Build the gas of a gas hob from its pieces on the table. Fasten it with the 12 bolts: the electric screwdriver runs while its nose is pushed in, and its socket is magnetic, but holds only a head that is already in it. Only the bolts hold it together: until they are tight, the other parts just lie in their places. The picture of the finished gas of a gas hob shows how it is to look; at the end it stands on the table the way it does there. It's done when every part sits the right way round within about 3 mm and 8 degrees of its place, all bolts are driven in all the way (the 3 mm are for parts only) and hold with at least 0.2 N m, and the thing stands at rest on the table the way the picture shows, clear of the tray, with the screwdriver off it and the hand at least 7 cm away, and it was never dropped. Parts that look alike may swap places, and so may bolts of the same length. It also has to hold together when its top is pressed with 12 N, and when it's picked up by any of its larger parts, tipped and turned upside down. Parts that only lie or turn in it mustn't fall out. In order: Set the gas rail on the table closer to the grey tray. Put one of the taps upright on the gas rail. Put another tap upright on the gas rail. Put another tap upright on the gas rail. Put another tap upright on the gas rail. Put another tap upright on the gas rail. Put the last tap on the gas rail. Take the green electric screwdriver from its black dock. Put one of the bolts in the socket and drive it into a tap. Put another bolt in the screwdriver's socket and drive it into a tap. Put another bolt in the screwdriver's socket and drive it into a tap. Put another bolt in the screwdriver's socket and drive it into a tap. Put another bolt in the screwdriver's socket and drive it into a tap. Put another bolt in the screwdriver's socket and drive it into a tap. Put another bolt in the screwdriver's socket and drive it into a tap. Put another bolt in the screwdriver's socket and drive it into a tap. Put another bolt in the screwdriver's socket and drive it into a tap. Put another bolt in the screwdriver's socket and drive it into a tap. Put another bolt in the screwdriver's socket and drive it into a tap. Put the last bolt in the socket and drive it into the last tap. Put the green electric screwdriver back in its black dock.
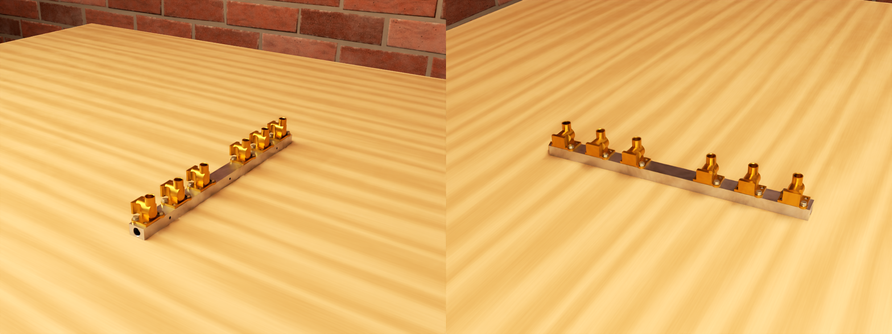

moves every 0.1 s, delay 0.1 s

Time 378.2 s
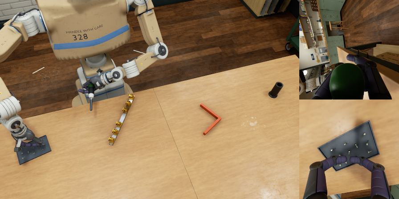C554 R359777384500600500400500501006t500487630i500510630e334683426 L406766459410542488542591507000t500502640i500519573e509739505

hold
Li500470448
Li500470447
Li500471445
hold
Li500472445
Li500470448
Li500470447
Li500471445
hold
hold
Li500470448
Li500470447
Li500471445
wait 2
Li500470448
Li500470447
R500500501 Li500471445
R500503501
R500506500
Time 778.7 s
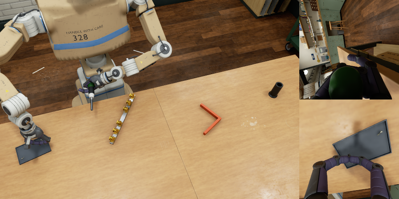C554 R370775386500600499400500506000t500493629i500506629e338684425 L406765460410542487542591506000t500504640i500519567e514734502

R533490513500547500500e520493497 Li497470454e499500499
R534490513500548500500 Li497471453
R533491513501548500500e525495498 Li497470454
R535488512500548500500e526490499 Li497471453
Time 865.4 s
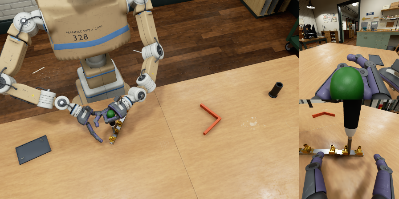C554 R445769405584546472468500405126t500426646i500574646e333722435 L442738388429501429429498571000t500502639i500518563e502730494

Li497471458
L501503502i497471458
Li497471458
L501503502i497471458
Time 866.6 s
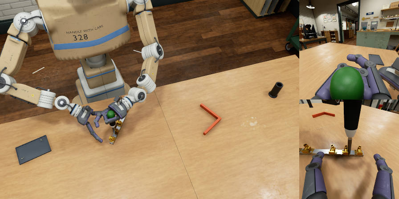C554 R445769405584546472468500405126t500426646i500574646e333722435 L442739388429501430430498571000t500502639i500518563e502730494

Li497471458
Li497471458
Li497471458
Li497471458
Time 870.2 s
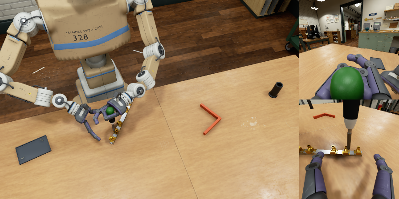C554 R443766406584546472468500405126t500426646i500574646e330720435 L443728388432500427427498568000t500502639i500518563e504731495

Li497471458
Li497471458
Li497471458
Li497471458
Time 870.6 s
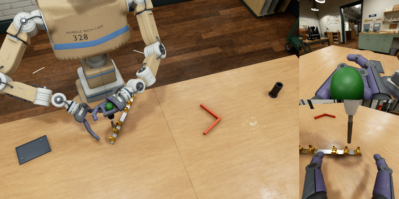C554 R443765406584546472468500405126t500426646i500574646e330719435 L443724388432500427427498568000t500502639i500518563e505729494

Li497471458
Li497471458
Li497471458
Li497471458
Li497471458
Li497471458
Li497471458
Li497471458
Li497471458
Li497471458
Li497471458
Li497471458
Li497471458
Li497471458
Li497471458
Li497471458
Li497471458
Li497471458
Li497471458
Li497471458
Li497471458
Li497471458
Li497471458
Li497471458
Li497471458
Li497471458
Li497471458
Li497471458
Li497471458
Li497471458
Li497471458
Li497471458
Li497471458
Li497471458
L501497502i497471458
L501496502i497471458
L501495502i497471458
Li497471458
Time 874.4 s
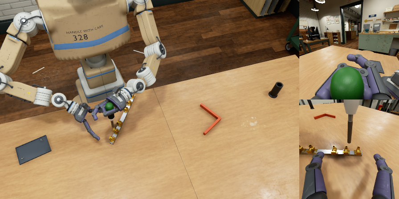C554 R443765406584546472468500405126t500426646i500574646e330719435 L443723388432500427427498568000t500502639i500518563e505729494

L500496501i497471458
Li497471458
Li497471458
Li497471458
L501498502i497471458
Li497471458
Li497471458 B500493500
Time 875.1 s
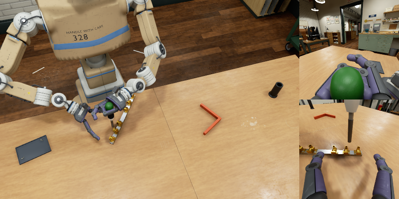C554 R443765406584546472468500405126t500426646i500574646e330719435 L443723388432500427427498568000t500502639i500518563e505729494

Li497471458 B499481499
Li497471458 B498471499
Li497471458 B498471499
Li497471458 B499480499
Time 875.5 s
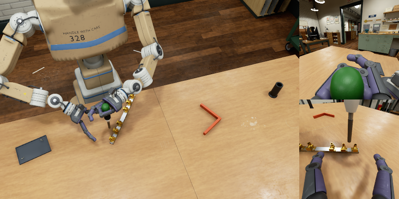C554 R437765404584547472468500405126t500426646i500574646e323719433 L437723386432500427427498568000t500502639i500518563e499729491

Li497471458
Li497471458
Li497471458
Li497471458
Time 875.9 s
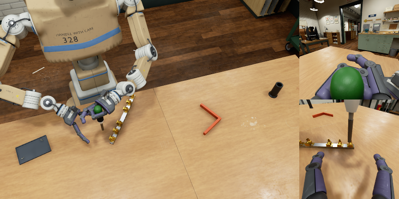C554 R432765402584546472468500405126t500426646i500574646e319720432 L432723384432500427427498568000t500502639i500518563e495729490

Li497471458
Li497471458
L501498502i497471458
Li497471458
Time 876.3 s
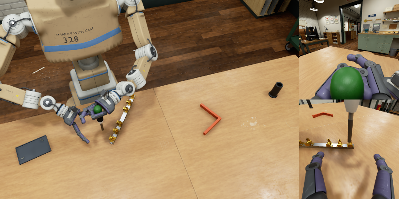C554 R431765402584546471468500405126t500426646i500574646e318719432 L431723384432500427427498568000t500502639i500518563e494729490

Li497471458
Li497471458
Li497471458
Li497471458
Li497471458
Li497471458
Li497471458
Li497471458
Li497471458
Li497471458
Li497471458
Li497471458
Li497471458
Li497471458
Li497471458
Li497471458
Li497471458
Li497471458
Li497471458
Li497471458
Li497471458
Li497471458
Li497471458
Li497471458
Li497471458
Li497471458
Li497471458
Li497471458
Li497471458
R499498501499499501500 Li497471458
R495497499495496504500 Li497471458
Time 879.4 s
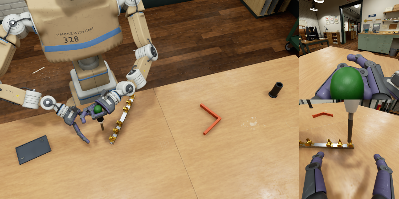C554 R431765402584546471468500405126t500426646i500574646e318719432 L431723384432500427427498568000t500502639i500518563e494729490

R488495496489492508500 L499498503500500499500i497471458
R479492493481486515500 L494497507499501496500i497471458
R472490490475480520500t500507500i500492500 L486496512497503493500i497471458
R468490487472476523500t500512500i500487500 L475496520493506488500i497471458
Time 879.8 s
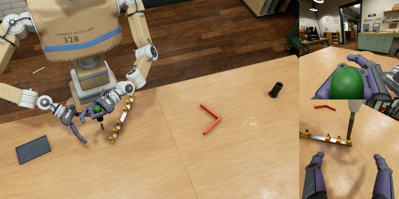C554 R426764400581552473480483404126t500426646i500574646e316714431 L430723385432500427427500568000t500502639i500518563e494729490

R466491486471473524500t500511500i500488500 L466497527490508483500i497471458
R464492486471470525500t500509500i500489500 L461498532488509480500i497471458
R464493486473468525500t500507500i500488500e498469495 L461499534488510480500i497471458
R464495485475467524500i500488500 L462502537487511480500i497471458
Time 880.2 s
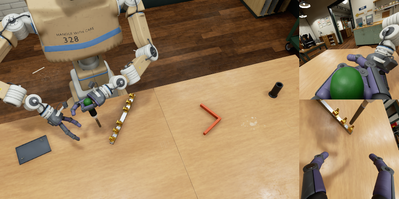C554 R412762395570567477526446420106t500438646i500560647e311702429 L417722395425506434437524574000t500502639i500518563e495730490

R464495484476465524500t500505500i500489500 L464505539486512480500i497471458
R464499485478463523500t500506499i500488496 L468510540486513480500i497471458e504496497
R465500486479462522500t500508500i500488492 L472513541485514481500i497471458
R465502486481461522500t500508500i500487487e511480494 L476518542485515482500i497471458
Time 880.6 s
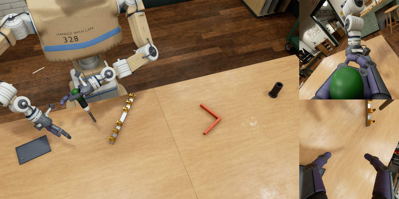C554 R397761389556581483574442465085t500445646i500546646e311692428 L402725410419515444459553574000t500502639i500518563e495729490

R466503485483460521500t500509499i500488487 L480521542484515482500i497471458e506497501
R466506485486459520500t500508495i500489491 L484525542484516482500i497471458
R465509485487458520500t500508492i500490496 L487528542483517483500i497471458
R464512486489457519500t500509489i500491498 L491531541483518484500i497471458
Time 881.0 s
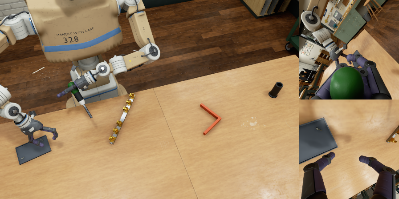C554 R382763383539591489590465525057t500456645i500530632e315685426 L394734427413525457490576564000t500502639i500518563e498729491

R465513486491456518500t500512488i500487500 L496532539482518485500i497471458
R466514486494456517500t500510491i500488499 L501534537482519486500i497471458e510498504
R466514486495456517500t500508495i500493500 L504536535482520487500i497471458
R466514486497457515500t500505499i500495500 L508536532481520488500i497471458
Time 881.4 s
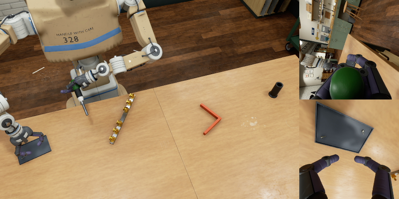C554 R366770377520598496562491578032t500469631i500518631e323682423 L391749444410534471520589541000t500502639i500518563e501730493

R468513488498460514500t500505500i500497500e533512493 L509534528482519489500i497471458
R476510491499470511500t500507500 L508526520487515492500i497471458e506495499
R485508496500480507500t500508500i500499500 L505517513491510494500i497471458
R493505499500490504500t500505498i500495497 L503509507i497471458
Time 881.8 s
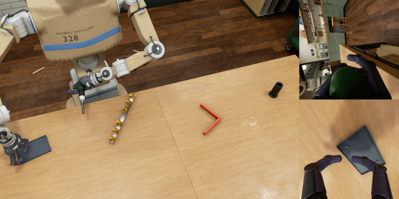C554 R353775371503600500513500599020t500476630i500513631e334684420 L394762455410540485539591511000t500502639i500518563e504729495

Rt500507497i500488494 Li497471458
Rt500510495i500483490 Li497471458
Rt500510496 L500498502499500499500i497471458
Ri500495498 Li497471458
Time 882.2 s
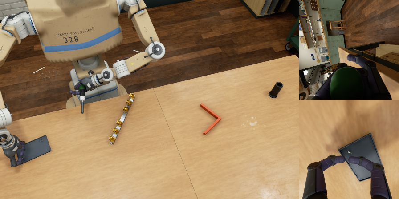C554 R351777370500600500504500600002t500485627i500503626e336686420 L395765456410542488542591506000t500502639i500518563e505729495

Rt500500504i500511507 Li497471458
Rt500500503i500511506 Li497471458
Rt500499503 Li497471458
Li497471458
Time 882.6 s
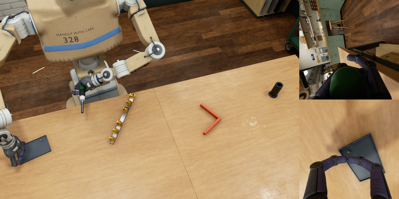C554 R351777370500600500505500600003t500488629i500507629e336686420 L395765456410542487542591506000t500502639i500518563e505729495

Li497471458
Li497471458
Li497471458
Li497471458
Li497471458
Li497471458
Li497471458
Li497471458
Li497471458
Li497471458
Li497471458
Li497471458
Li497471458
Li497471458
Li497471458
Li497471458
Li497471458
Li497471458
Li497471458
Li497471458
Li497471458
Li497471458
Li497471458
Li497471458
Li497471458
Li497471458
Li497471458
Li497471458
Li497471458
Li497471458
Li497471458
R500499502500501500500t500506500i500495500 Li497471458
R501502501500506500500 Li497471458
R501505500500510500500t500506500 Li497471458
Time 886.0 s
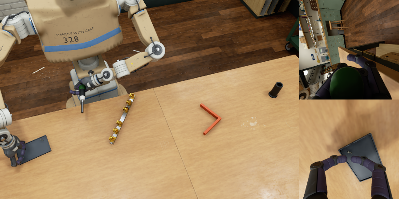C554 R351777370500600500505500600006t500488630i500511630e337686420 L395765456410542487542591506000t500502639i500518563e505729495

R502507500500511500500t500504500i500495500 Li497471458
R502507501500508500500t500501499i500497499 Li497471458
R501505502499505500500t500503497i500494496 L501498501i497471458
R499503503t500505496i500491494 Li497471458
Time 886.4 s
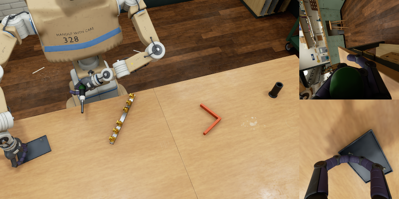C554 R351780370500600500518500598000t500493631i500507631e339689419 L395765456410542487542591506000t500502639i500518563e505729495

R496501503 Li497471458
R495499505i500492496 Li497471458
R494498508 Li497471458
R494498511 Li497471458
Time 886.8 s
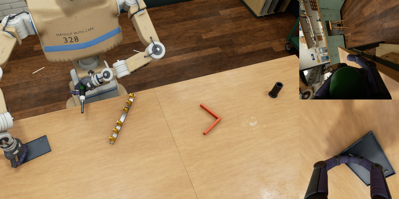C554 R350782370500600500520500598000t500494629i500506630e337690420 L395765456410542487542591506000t500502639i500518563e505729495

R495497512 Li497471458
R496496510 Li497471458
R498492507t500502498i500496497 Li497471458
R500489504t500497500i500502500 Li497471458
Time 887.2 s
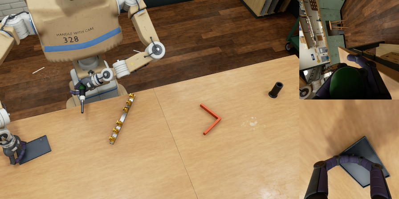C554 R348781374500600499520501598000t500494629i500506630e331688421 L395765456410542487542591506000t500502639i500518563e505729495

R501487503t500494501i500506501 Li497471458
R502489503i500506501 Li497471458
R501492502 Li497471458
Li497471458
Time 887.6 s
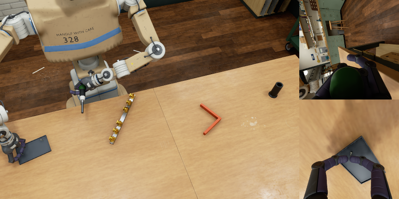C554 R348777374500600499520501598004t500489630i500510630e329686421 L395765456410542487542591506000t500502639i500518563e505729495

Li497471458
Li497471458
Li497471458
Li497471458
Li497471458
Li497471458
Li497471458
Li497471458
Li497471458
Li497471458
Li497471458
Li497471458
Li497471458
Li497471458
Li497471458
Li497471458
Li497471458
Li497471458
Li497471458
Li497471458
Li497471458
Li497471458
Li497471458
Li497471458
Li497471458
Li497471458
Li497471458
Li497471458
Li497471458
Li497471458
Li497471458
Li497471458
Li497471458
Li497471458
Li497471458
Li497471458
Li497471458
Li497471458
Li497471458
Rt500499500 Li497471458
R501501504500497500500 Li497471458
R501504505500494500500 Li497471458
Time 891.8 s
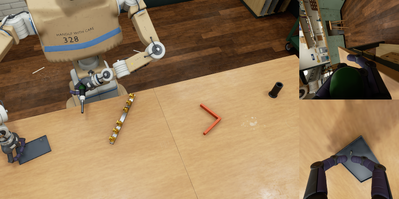C554 R348777374500600500520500598008t500488630i500512631e329685421 L395765456410542487542591506000t500502639i500518563e505729495

R500506506500491500500 Li497471458
R499507505500490500500 Li497471458
R499507504500493500500 Li497471458
R500506503 Li497471458
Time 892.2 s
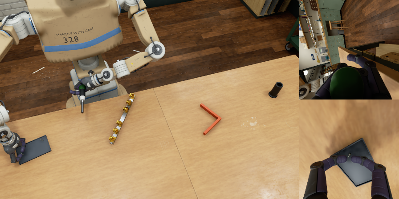C554 R348780376500600500508500600008t500487630i500512631e328686421 L395765456410542487542591506000t500502639i500518563e505729495

R501504502 Li497471458
R501502502 Li497471458
Li497471458
Li497471458
Ri500501500 Li497471458
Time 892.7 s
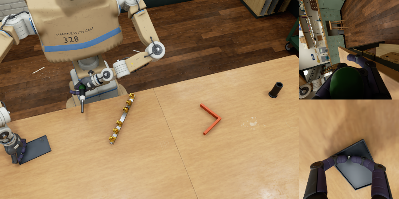C554 R348782376500600500506500600008t500487630i500512630e329688421 L395765456410542487542591506000t500502639i500518563e505729495

Li497471458
Li497471458
Li497471458
R500500502 Li497471458
Li497471458
Rt500502499i500497499 Li497471458
Rt500504498i500494497 Li497471458
Rt500505497i500492496 Li497471458
Li497471458
R501499502t500502500i500496499 Li497471458
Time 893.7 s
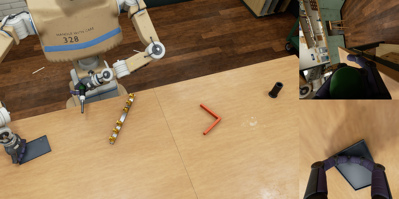C554 R348783376500600500506500600000t500491628i500508628e329688421 L395765456410542487542591506000t500502639i500518563e505729495

R501500502 Li497471458
Ri500498500 Li497471458
R500501502t500500502i500500501 Li497471458
Rt500498502i500502502 Li497471458
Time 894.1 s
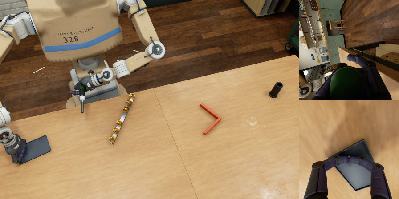C554 R348783376500600500507500600000t500492627i500506628e329688421 L395765456410542487542591506000t500502639i500518563e505729495

Rt500499502i500501501 Li497471458
R500500503t500500501i500498500 Li497471458
Rt500502500i500495498 Li497471458
Li497471458
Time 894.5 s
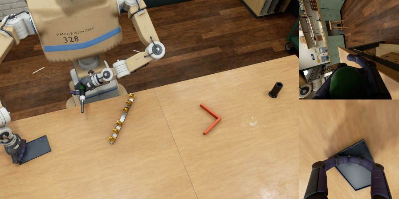C554 R348783376500600500506500600000t500492628i500507628e329688421 L395765456410542487542591506000t500502639i500518563e505729495

Rt500503500 Li497471458
Ri500495498 Li497471458
Li497471458
R500501502t500503499 Li497471458
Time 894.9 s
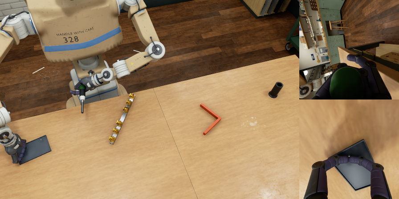C554 R348783376500600500506500600000t500492628i500506628e329688421 L395765456410542487542591506000t500502639i500518563e505729495

Ri500494497 Li497471458
Li497471458
Re502514500 Li497471458
Li497471458
